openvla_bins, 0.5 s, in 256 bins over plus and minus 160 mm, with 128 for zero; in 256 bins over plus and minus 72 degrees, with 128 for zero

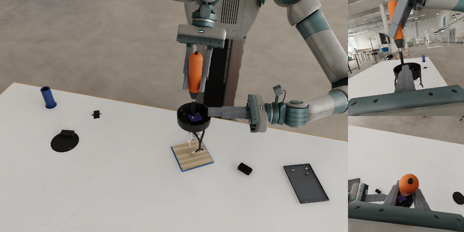R 57 -84 866, -14 98 16, -97 -17 19, 36. L 119 -13 961, -100 -2 8, 8 -69 72, 0. Base. Camera 1626, -1 -73 -68

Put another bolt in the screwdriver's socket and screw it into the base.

128 132 131 128 128 128 53 128 128 128 128 128 128 0 128 128 128
